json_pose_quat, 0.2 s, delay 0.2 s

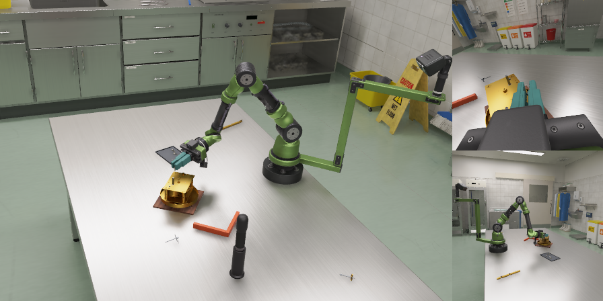R 316 -347 119, 93 -31 -20, -31 -95 2, 8. Camera 1715 333 1079, -82 -28 -50, -36 93 7
{"arm": {"position": [0.316, -0.347, 0.119], "rotation": [0.105, 0.767, -0.116, 0.622], "gripper": 0.008}}

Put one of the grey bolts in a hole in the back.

{"arm": {"position": [0.315, -0.346, 0.116], "rotation": [0.104, 0.768, -0.115, 0.622], "gripper": 0.006}}
